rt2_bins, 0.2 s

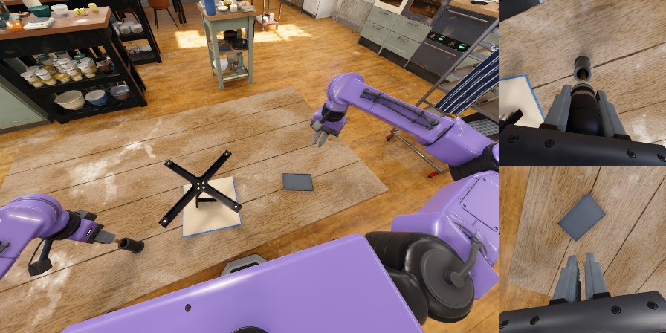R 461 -380 281, 0 0 -100, 77 64 0, 13. L 344 391 196, 0 0 -100, 42 91 0, 34. Base. Camera 119 -19 747, 54 -15 -83, -27 -96 0

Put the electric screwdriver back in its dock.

0 128 128 128 128 128 128 220 127 128 109 128 128 128 255 128 128 128
